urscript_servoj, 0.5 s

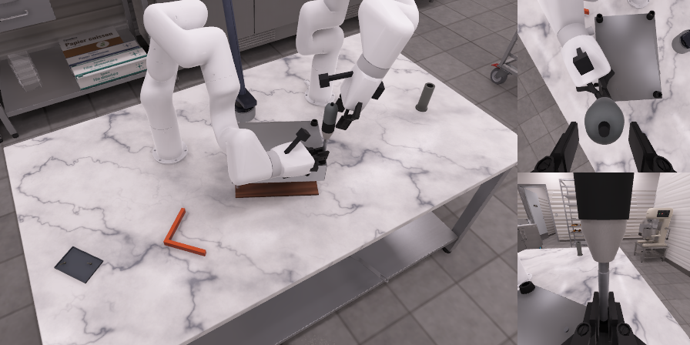R joints 61 18 -47 133 108 81 -143, 478 9 197, 7 98 -18, 100 -8 -1, 10. L joints 14 9 11 89 16 84 -97, 497 49 348, -16 -27 -95, -86 51 0, 64. Camera 1110 -552 1049, -58 33 -75, 49 87 0
servoj([1.0648, 0.3198, -0.8126, 2.3249, 1.8931, 1.4135, -2.4928]) # right
rq_move(227) # right
servoj([0.2463, 0.1507, 0.2007, 1.5455, 0.2858, 1.4723, -1.6889]) # left
rq_move(71) # left

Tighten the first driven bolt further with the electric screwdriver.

servoj([1.0648, 0.3203, -0.8130, 2.3244, 1.8945, 1.4132, -2.4948]) # right
rq_move(255) # right
servoj([0.0862, 0.2733, 0.1421, 1.4610, 0.5032, 1.6202, -1.9332]) # left
rq_move(186) # left
